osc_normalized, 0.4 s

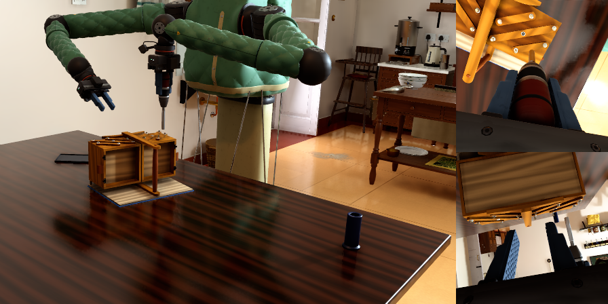R 673 -45 238, 8 83 -56, -99 10 0, 33. L 618 180 323, 0 -1 -100, -100 0 0, 35. Camera 1955 1449 631, -78 -57 -27, -60 80 5

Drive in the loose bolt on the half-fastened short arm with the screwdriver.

[0.000, 0.002, 0.000, 0.000, 0.000, 0.000, 0.39, 0.157, 0.092, 0.001, 0.000, 0.000, 0.000, 0.54]
